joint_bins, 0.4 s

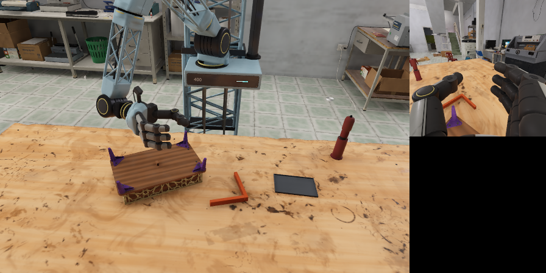R joints 25 47 -11 116 90 99 -70, 669 -82 259, 49 87 2, 87 -49 -4, 65, tips 0 -45 176, 30 43 178, 0 43 178, -30 43 178. Torso joints 484. Camera 1359 60 702, -83 -6 -56, -8 100 2

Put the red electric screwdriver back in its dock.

129 129 128 126 127 129 129 111 128 128 128 128 128 128 128 128 128 128 128 128 128
